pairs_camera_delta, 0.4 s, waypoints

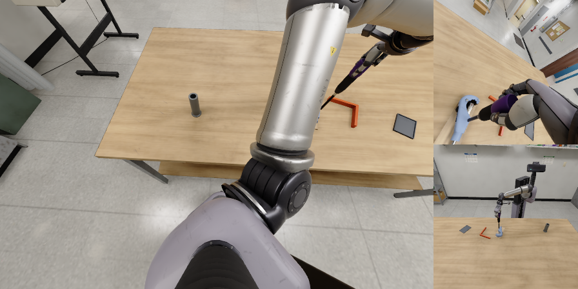R 461 -244 474, -8 42 91, 62 -69 37, 26, tips 13 18 105, 20 55 105, 5 58 105, -8 36 47. Base. Head -40 64. Camera 559, 0 -44 -90

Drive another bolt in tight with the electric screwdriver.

position x=-9 y=-34 z=-1 rotation rx=-0.2 ry=+0.0 rz=-0.1 grip=-15 thumb thumb_x=+3 thumb_y=+32 thumb_z=-12 index index_x=-2 index_y=-15 index_z=-5 middle middle_x=+0 middle_y=-14 middle_z=-6 ring ring_x=+0 ring_y=-1 ring_z=+1 | base forward=+0 left=+0 turn_left=+0.0
